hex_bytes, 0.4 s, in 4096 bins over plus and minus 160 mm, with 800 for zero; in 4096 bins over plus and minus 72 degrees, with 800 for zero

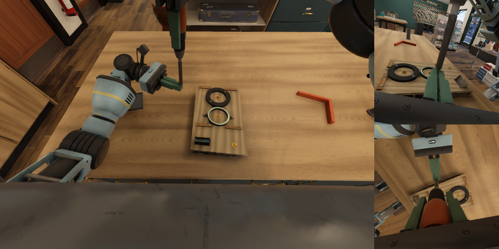R -20 167 346, -2 100 0, 27 0 96, 37. L -29 325 349, 92 8 -38, -38 -1 -92, 2. Base. Camera 461, 0 86 51, 100 0 0

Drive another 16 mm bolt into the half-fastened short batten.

800800800800800800FF2869808808800800800FF7800800800
